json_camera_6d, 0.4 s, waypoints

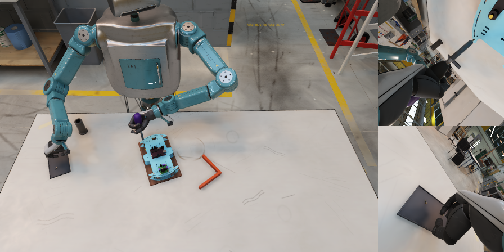R -628 147 1328, 9 50 86, -98 20 -2, 4, tips 18 33 106, 18 61 107, 7 44 74. L -261 31 1229, -46 77 -43, 86 28 -43, 0, tips 36 -63 103, 20 -35 71, 5 -34 70. Base. Camera 1148, -1 -64 -77
{"right": {"position": [-0.628, 0.147, 1.328], "rotation": [0.181, 0.842, -0.509, -0.980, 0.200, -0.017], "gripper": 0.004, "thumb": [0.018, 0.033, 0.106], "index": [0.018, 0.061, 0.107], "middle": [0.007, 0.044, 0.074]}, "left": {"position": [-0.261, 0.031, 1.229], "rotation": [0.215, 0.570, 0.793, 0.859, 0.277, -0.431], "gripper": 0.000, "thumb": [0.036, -0.063, 0.103], "index": [0.020, -0.035, 0.071], "middle": [0.005, -0.034, 0.070]}, "base": [0.000, 0.000, 0.000]}

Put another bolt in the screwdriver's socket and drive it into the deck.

{"right": {"position": [-0.653, 0.139, 1.334], "rotation": [-0.119, 0.840, -0.529, -0.992, -0.080, 0.096], "gripper": 0.004, "thumb": [0.018, 0.034, 0.106], "index": [0.018, 0.060, 0.107], "middle": [0.007, 0.044, 0.073]}, "left": {"position": [-0.261, 0.031, 1.230], "rotation": [0.221, 0.562, 0.797, 0.859, 0.275, -0.432], "gripper": 0.000, "thumb": [0.035, -0.066, 0.101], "index": [0.022, -0.046, 0.055], "middle": [0.006, -0.043, 0.057]}, "base": [0.000, 0.000, 0.000]}
